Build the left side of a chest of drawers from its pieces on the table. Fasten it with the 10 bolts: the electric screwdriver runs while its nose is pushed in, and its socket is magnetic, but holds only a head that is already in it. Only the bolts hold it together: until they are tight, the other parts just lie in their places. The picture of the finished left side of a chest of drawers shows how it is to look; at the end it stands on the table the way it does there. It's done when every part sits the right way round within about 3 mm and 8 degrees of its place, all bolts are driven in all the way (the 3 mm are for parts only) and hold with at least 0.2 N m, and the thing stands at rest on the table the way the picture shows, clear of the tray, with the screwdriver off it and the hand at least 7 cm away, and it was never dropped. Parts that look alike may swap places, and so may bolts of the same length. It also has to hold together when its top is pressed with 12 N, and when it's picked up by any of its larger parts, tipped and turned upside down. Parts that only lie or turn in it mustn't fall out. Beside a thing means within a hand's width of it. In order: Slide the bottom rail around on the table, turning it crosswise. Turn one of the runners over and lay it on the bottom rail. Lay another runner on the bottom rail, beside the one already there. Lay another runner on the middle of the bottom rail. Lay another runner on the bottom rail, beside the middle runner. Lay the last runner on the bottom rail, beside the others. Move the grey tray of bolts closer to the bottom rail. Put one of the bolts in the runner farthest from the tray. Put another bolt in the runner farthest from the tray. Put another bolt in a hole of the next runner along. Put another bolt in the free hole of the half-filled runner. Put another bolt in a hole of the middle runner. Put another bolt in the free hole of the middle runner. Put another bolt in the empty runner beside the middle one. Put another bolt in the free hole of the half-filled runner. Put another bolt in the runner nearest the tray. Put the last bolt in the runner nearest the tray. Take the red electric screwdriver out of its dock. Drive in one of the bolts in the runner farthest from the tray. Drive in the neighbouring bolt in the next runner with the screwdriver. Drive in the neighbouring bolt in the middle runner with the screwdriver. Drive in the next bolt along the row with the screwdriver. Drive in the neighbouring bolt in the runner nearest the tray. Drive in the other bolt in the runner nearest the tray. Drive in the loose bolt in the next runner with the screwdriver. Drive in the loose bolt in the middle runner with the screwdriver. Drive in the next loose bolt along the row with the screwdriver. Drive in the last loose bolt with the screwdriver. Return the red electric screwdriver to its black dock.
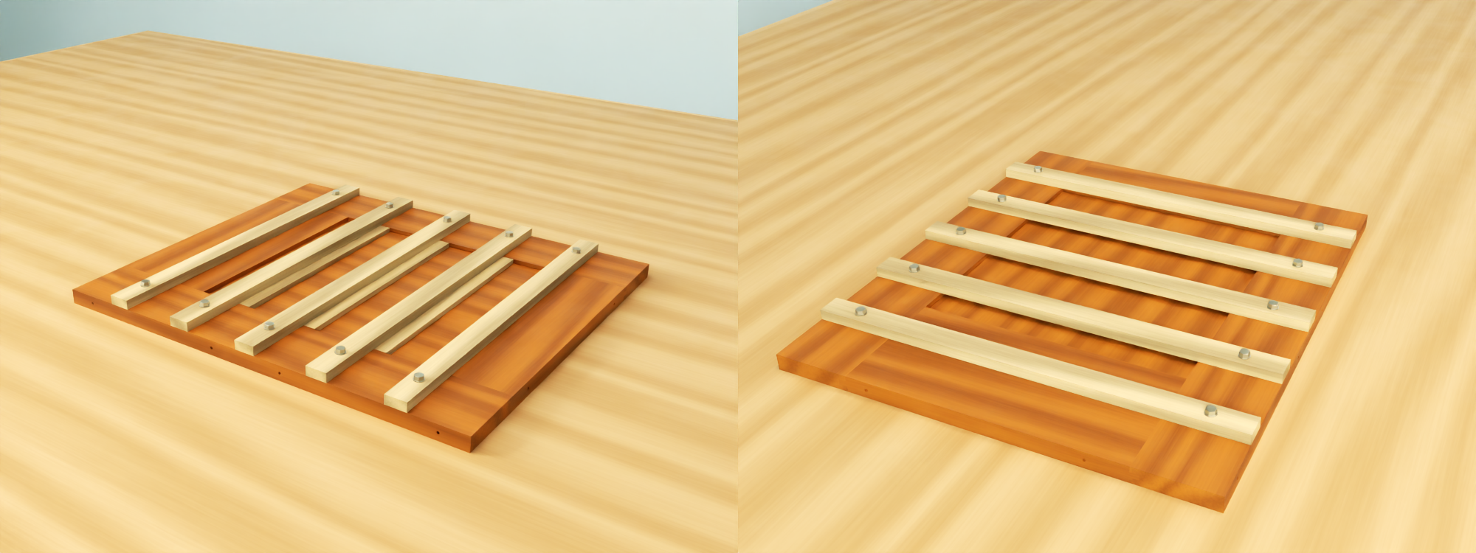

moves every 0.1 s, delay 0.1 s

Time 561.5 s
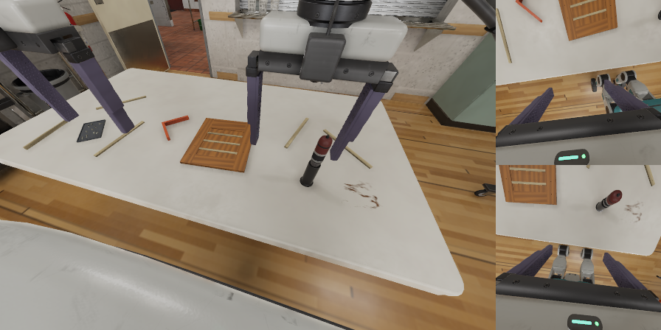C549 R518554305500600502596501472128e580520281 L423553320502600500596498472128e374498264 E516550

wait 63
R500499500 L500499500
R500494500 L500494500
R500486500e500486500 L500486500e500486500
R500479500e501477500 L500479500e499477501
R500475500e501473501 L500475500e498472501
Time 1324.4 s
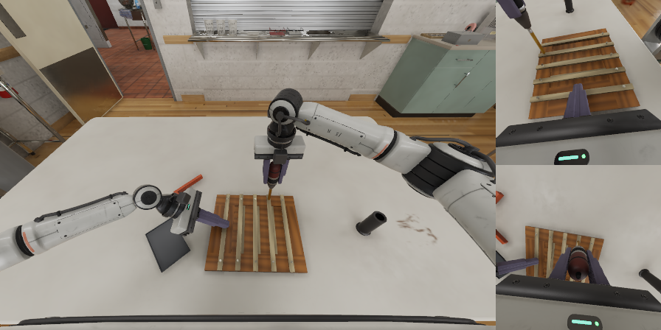C547 R518616335499600502600501500037e582560298 L478645310572570499498501400000e378578261 E500548

R500506500
R500506500
hold
hold
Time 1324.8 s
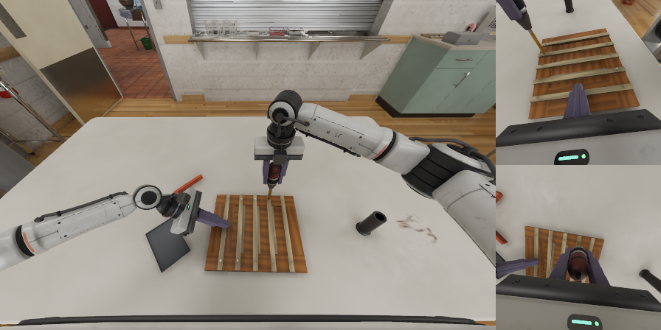C547 R518616335499600502600501500037e582560299 L478645310572570499498501400000e378578261 E500548

hold
R500505500
hold
R501505500
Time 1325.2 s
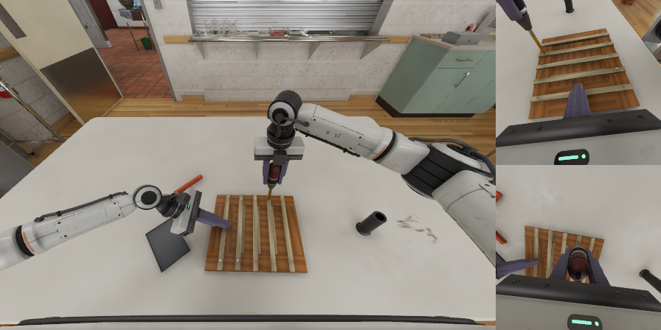C547 R518616335499600502600501500037e582560299 L478645310572570499498501400000e378578261 E500548

hold
hold
R500505500
hold
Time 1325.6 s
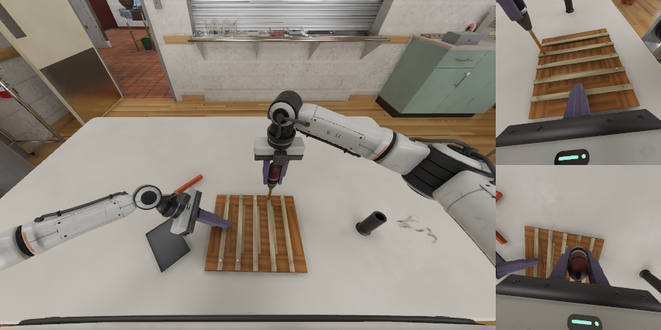C547 R518617335499600502600501500037e582560298 L478645310572570499498501400000e378578261 E500548

R501506500
hold
hold
R500505500
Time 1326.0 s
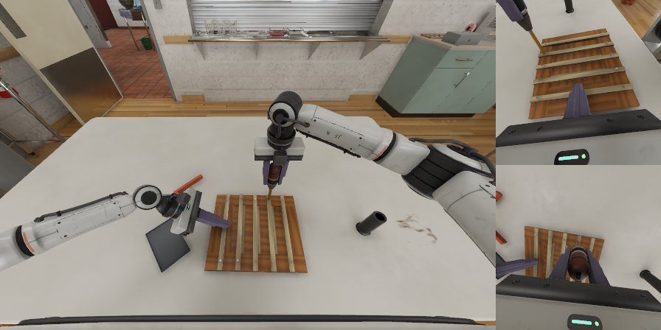C547 R518617335499600502600501500037e582560298 L478645310572570499498501400000e378578261 E500548

hold
hold
hold
R501506500
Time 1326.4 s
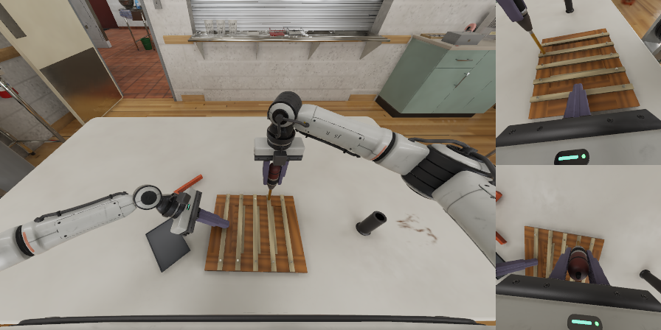C547 R518617335499600502600501500037e582560298 L478645310572570499498501400000e378578261 E500548

hold
hold
hold
hold
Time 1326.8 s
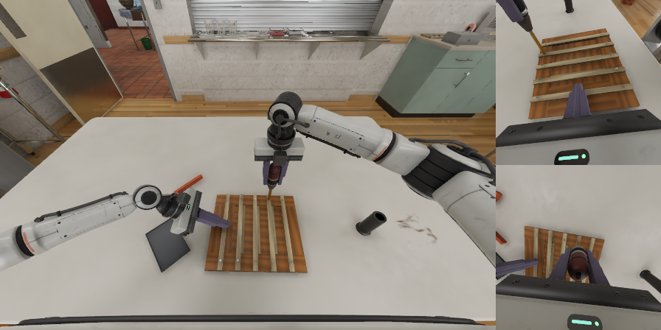C547 R518617335499600502600501500037e582560298 L478645310572570499498501400000e378578261 E500548

hold
hold
R500506500
hold
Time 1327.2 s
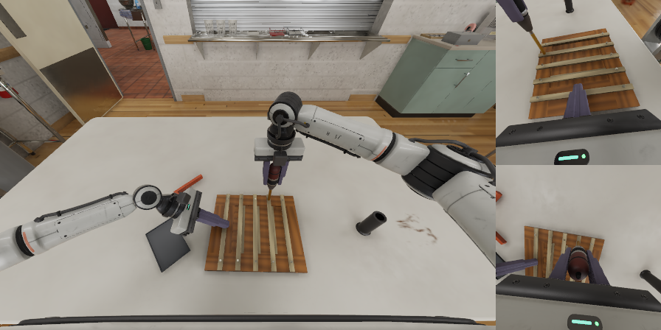C547 R518617335499600502600501500037e582560298 L478645310572570499498501400000e378578261 E500548

hold
hold
hold
hold
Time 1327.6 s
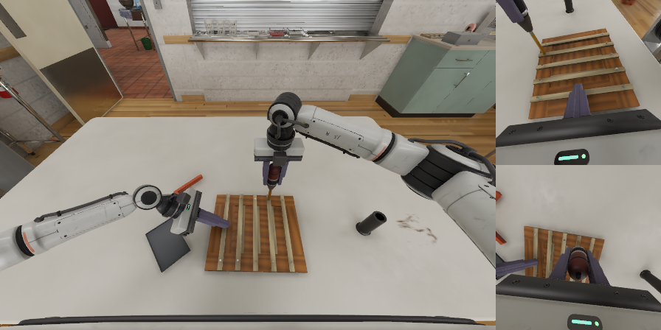C547 R518617335499600502600501500037e582560298 L478645310572570499498501400000e378578261 E500548

R501506500
hold
hold
hold
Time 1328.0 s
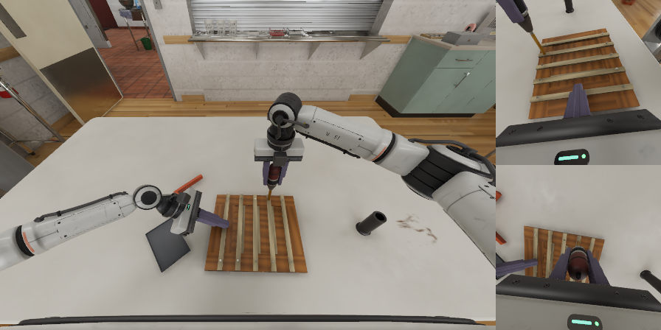C547 R518618335499600502600501500037e582561298 L478645310572570499498501400000e378578261 E500548

hold
R500506500
hold
hold
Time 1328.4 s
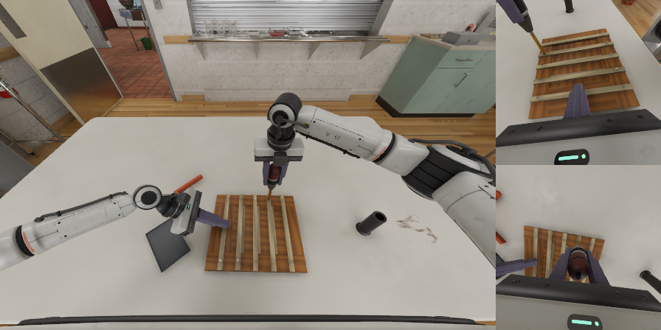C547 R518618335499600502600501501037e582561298 L478645310572570499498501400000e378578261 E500548

R501506500
hold
hold
hold
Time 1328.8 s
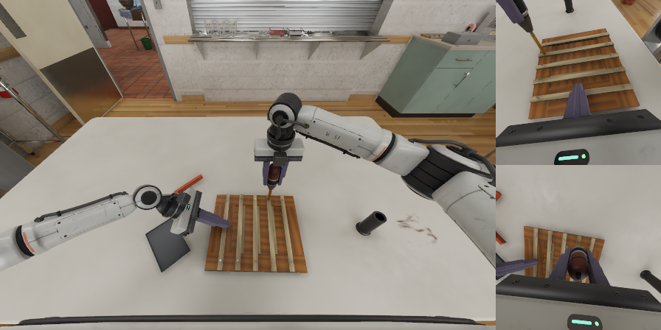C547 R518618335499600502600501500037e582561298 L478645310572570499498501400000e378578261 E500548

hold
hold
hold
hold
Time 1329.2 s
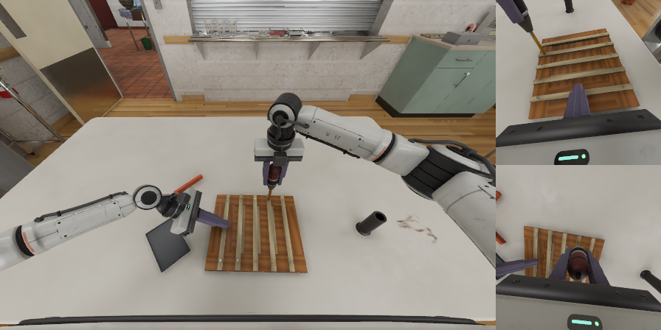C547 R518618335499600502600501500037e582561298 L478645310572570499498501400000e378578261 E500548

hold
hold
hold
hold
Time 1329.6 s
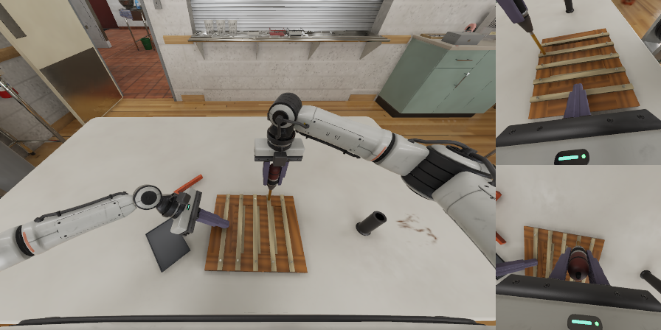C547 R518618335499600502600501500037e582561298 L478645310572570499498501400000e378578261 E500548

hold
hold
hold
hold
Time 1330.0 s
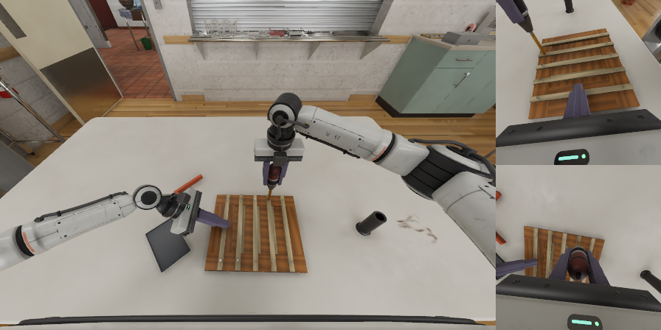C547 R518618335499600502600501500037e582561298 L478645310572570499498501400000e378578261 E500548

hold
hold
hold
hold
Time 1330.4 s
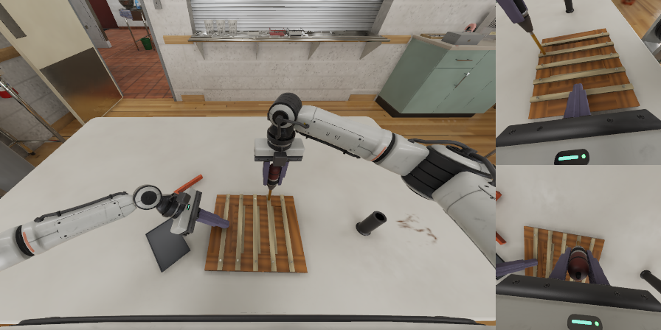C547 R518618335499600502600501500037e582561298 L478645310572570499498501400000e378578261 E500548

hold
hold
hold
hold
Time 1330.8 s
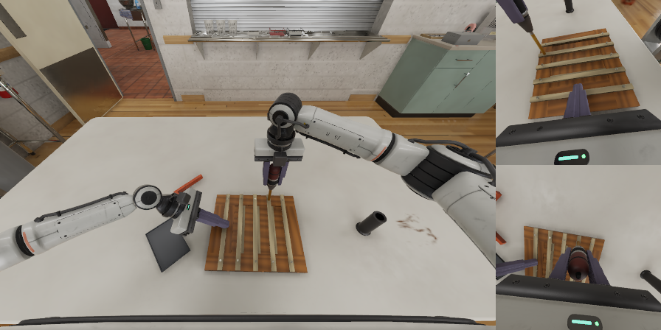C547 R518618335499600502600501500037e582561298 L478645310572570499498501400000e378578261 E500548

hold
hold
hold
hold
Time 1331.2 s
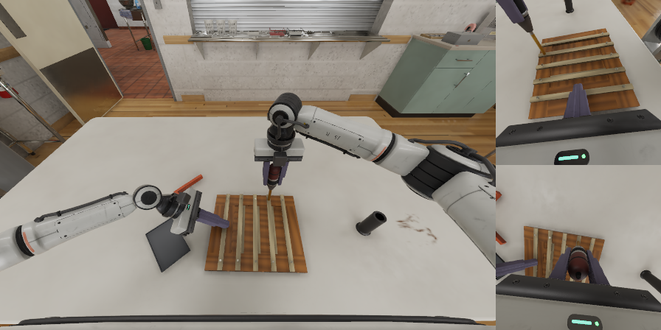C547 R518618335499600502600501500037e582561298 L478645310572570499498501400000e378578261 E500548

hold
hold
hold
hold
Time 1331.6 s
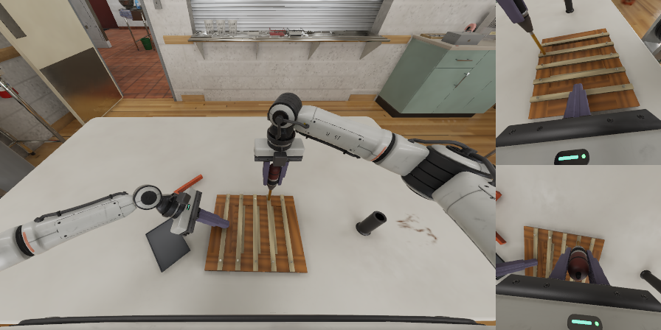C547 R518618335499600502600501500037e582561298 L478645310572570499498501400000e378578261 E500548

hold
hold
hold
hold
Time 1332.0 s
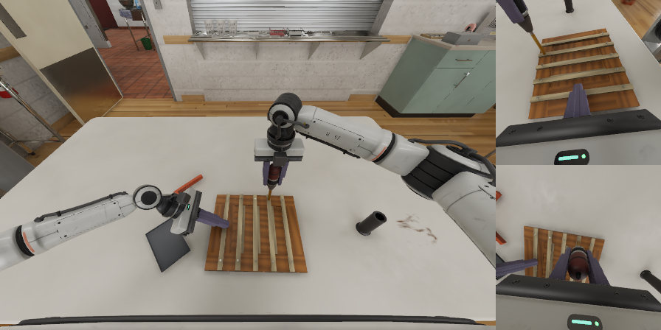C547 R518618335499600502600501500037e582561298 L478645310572570499498501400000e378578261 E500548

hold
hold
hold
hold
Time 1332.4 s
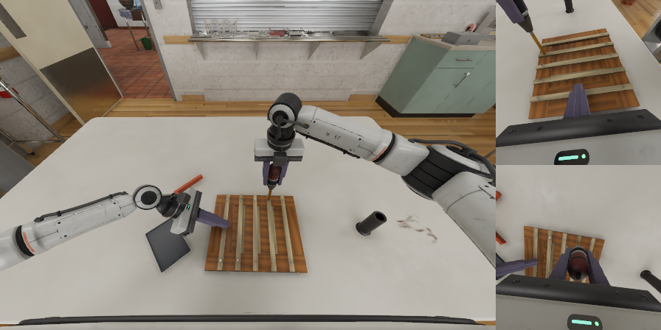C547 R518618335499600502600501500037e582561298 L478645310572570499498501400000e378578261 E500548

hold
hold
hold
hold
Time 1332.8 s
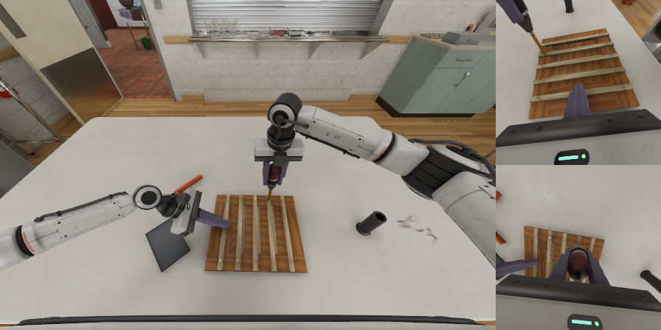C547 R518618335499600502600501500037e582561298 L478645310572570499498501400000e378578261 E500548

hold
hold
hold
hold
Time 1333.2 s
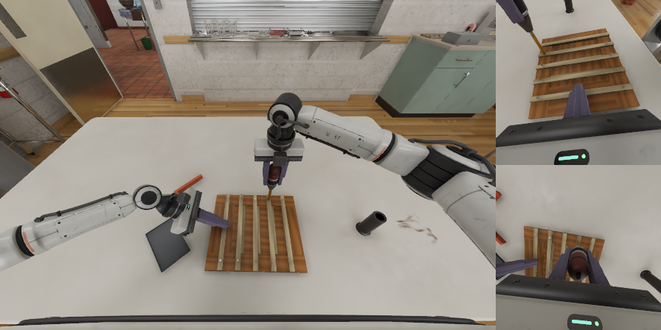C547 R518618335499600502600501500037e582561298 L478645310572570499498501400000e378578261 E500548

hold
hold
hold
hold
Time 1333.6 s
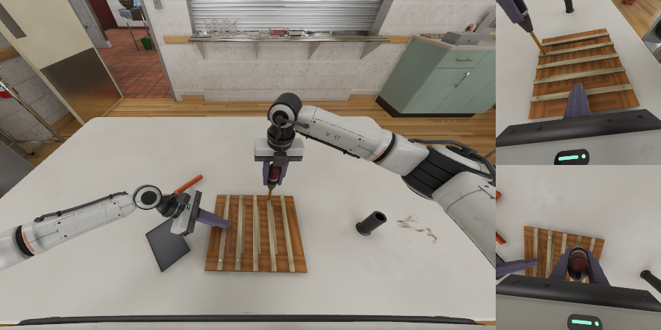C547 R518618335499600502600501500037e582561298 L478645310572570499498501400000e378578261 E500548

hold
hold
hold
hold
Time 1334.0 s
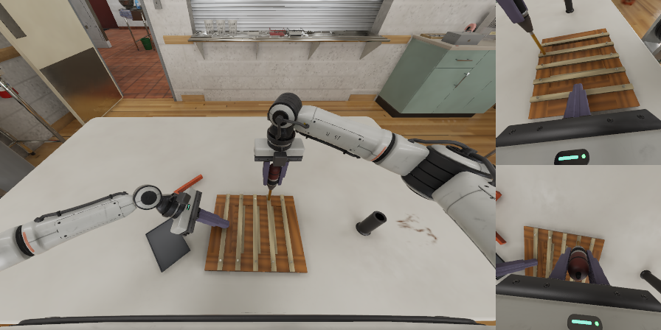C547 R518618335499600502600501500037e582561298 L478645310572570499498501400000e378578261 E500548

hold
hold
hold
hold
hold
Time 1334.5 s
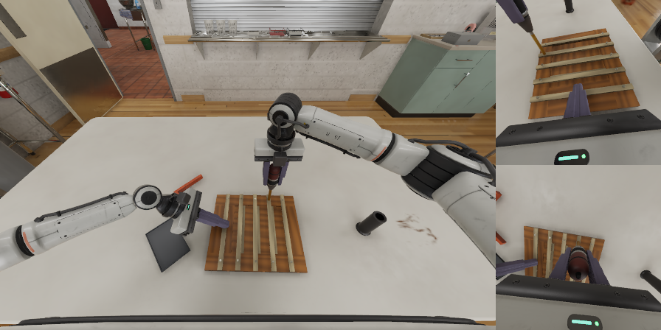C547 R518618335499600502600501500037e582561298 L478645310572570499498501400000e378578261 E500548

hold
hold
hold
hold
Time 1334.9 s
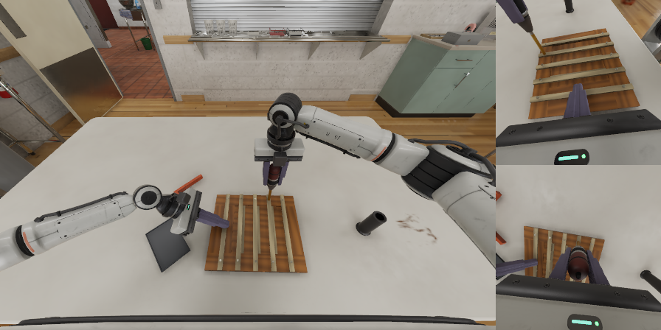C547 R518618335499600502600501500037e582561298 L478645310572570499498501400000e378578261 E500548

hold
hold
hold
hold
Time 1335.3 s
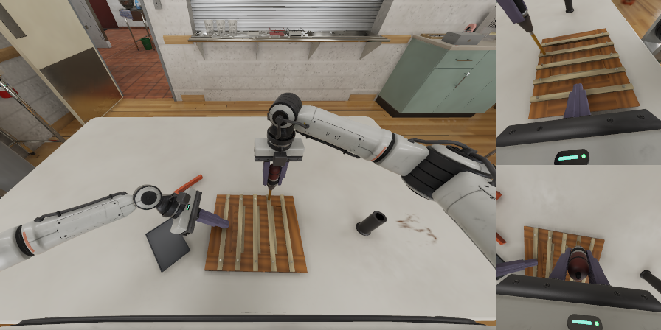C547 R518618335499600502600501500037e582561298 L478645310572570499498501400000e378578261 E500548

hold
hold
hold
hold
hold
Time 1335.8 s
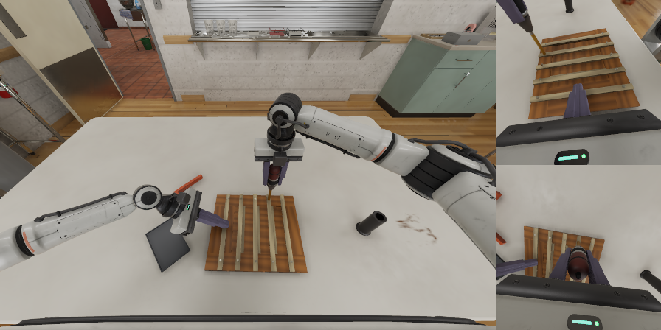C547 R518618335499600502600501500037e582561298 L478645310572570499498501400000e378578261 E500548

hold
hold
hold
hold
hold
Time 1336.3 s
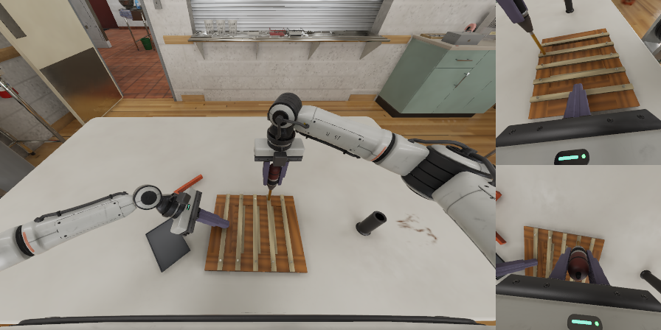C547 R518618335499600502600501500037e582561298 L478645310572570499498501400000e378578261 E500548

hold
hold
hold
hold
hold
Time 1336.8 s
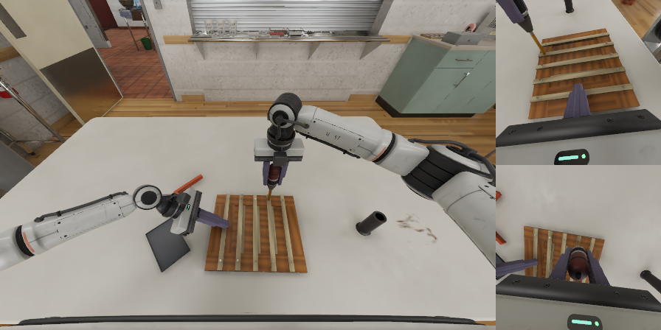C547 R518618335499600502600501500037e582561298 L478645310572570499498501400000e378578261 E500548

hold
hold
hold
hold
hold
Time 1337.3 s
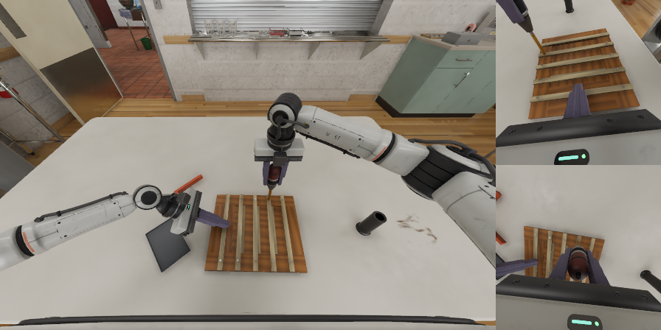C547 R518618335499600502600501500037e582561298 L478645310572570499498501400000e378578261 E500548

hold
hold
hold
hold
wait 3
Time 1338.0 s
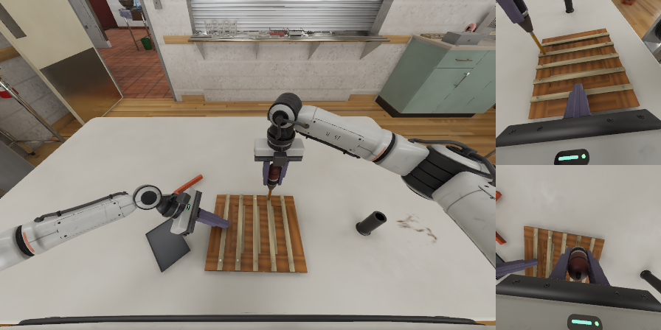C547 R518618335499600502600501500037e582561298 L478645310572570499498501400000e378578261 E500548

R501505500
R500503500
R500500500
R501496500
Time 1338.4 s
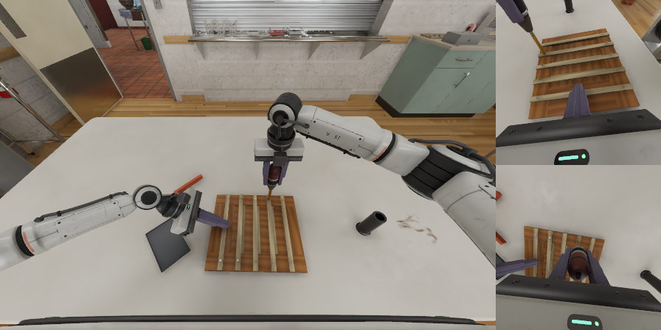C547 R518617335499600502600501500037e582560298 L478645310572570499498501400000e378578261 E500548

R500492500
R497486500
R489483500
R479491501
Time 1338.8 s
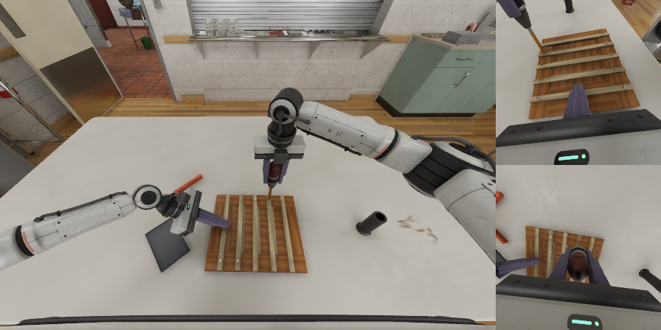C547 R518614335499600501600501500037e582559299 L478645310572570499498500400000e377578261 E500548

R473498501
R474501501
R480503501
R489506501
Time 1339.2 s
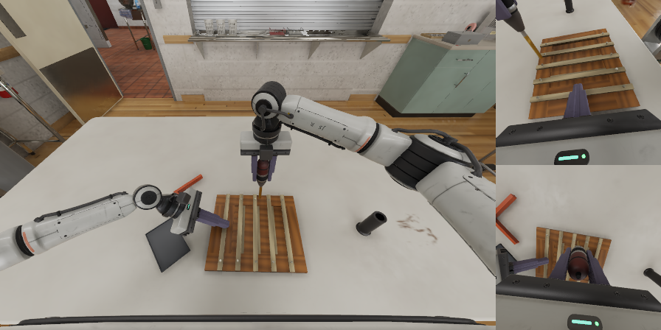C547 R508612335500600501600500500037e573557302 L478645310572570499498501400000e378578261 E500548

R496507501
R499505500
R500504500
R500503500
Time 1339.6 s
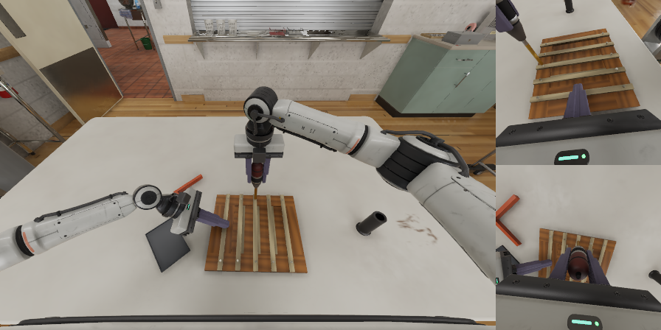C547 R505615335499600501600501500037e570558302 L478645310572570499498501400000e377578261 E500548

R500503500
R500504500
R500506500
R501507500
